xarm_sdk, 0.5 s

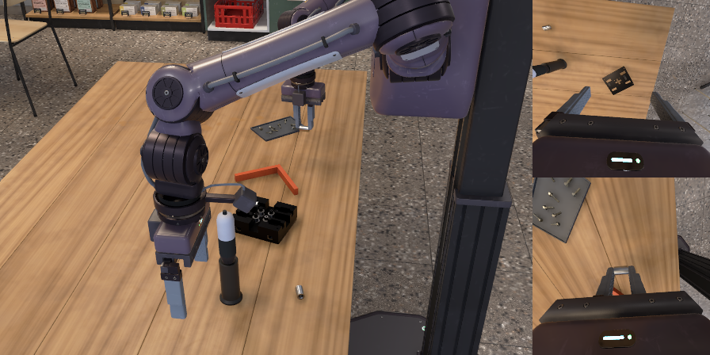R 310 -317 108, -4 -3 -100, -98 21 3, 26. L 376 559 301, 0 0 -100, 0 100 0, 110. Base. Camera 144 1197 896, 15 -83 -53, -99 -17 -3
right.set_servo_cartesian([309.6, -316.7, 108.4, 178.2, -1.9, -101.8])
right.set_gripper_position(197)
left.set_servo_cartesian([376.4, 558.9, 301.4, -179.9, 0.0, 180.0])
left.set_gripper_position(850)
base.move(0.0, 0.0, 0.0)

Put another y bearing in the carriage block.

right.set_servo_cartesian([319.1, -194.8, 111.2, 181.1, -1.6, -103.2])
right.set_gripper_position(4)
left.set_servo_cartesian([376.4, 559.3, 301.3, -179.8, 0.0, 180.0])
base.move(0.1, 0.0, 0.0)
